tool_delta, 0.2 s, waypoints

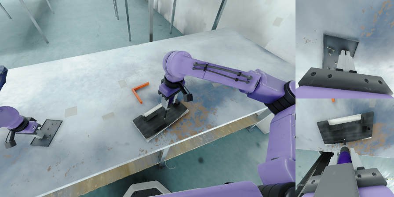R 92 466 347, -1 100 1, 79 0 62, 37. L -560 650 271, 0 100 5, -100 0 5, 3. Base. Camera 665, 0 78 62, 100 0 0

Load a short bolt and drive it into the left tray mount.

R500500499500500500464 L500500500500500500503 B500500500
